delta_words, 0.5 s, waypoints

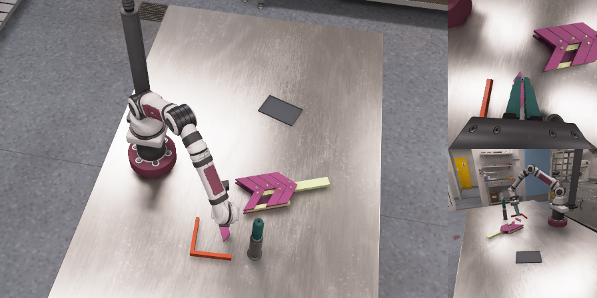R 21 1446 825, 2 87 50, 100 2 -8, 6. Camera 1514, 1 80 60, 100 -1 0

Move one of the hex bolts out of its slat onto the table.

R right 49 up 73 tipnear 25 cw 5 tipleft 8 close 6
